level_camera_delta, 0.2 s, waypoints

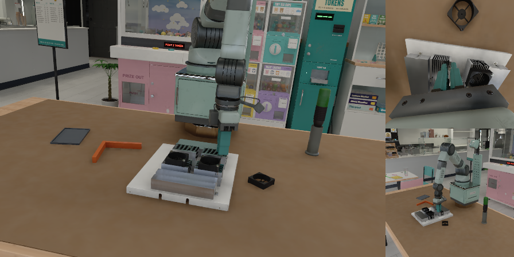R 110 347 828, 0 100 0, 11 0 -99, 10. Camera 428, 2 33 94, 100 -7 0

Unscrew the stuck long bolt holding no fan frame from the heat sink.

R500500500500500500500
